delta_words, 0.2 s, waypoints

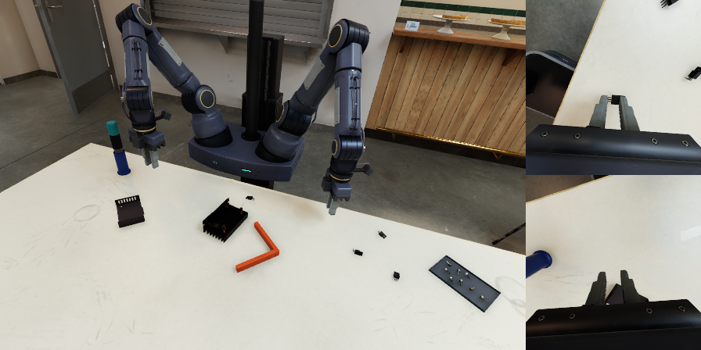R -344 547 820, 0 100 0, 88 0 -48, 22. L 258 606 700, 0 100 0, 8 0 -100, 18. Base. Camera 1420, 3 57 82, 100 -6 0

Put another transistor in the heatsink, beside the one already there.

R right 0 tipaway 0 L up 1 close 4
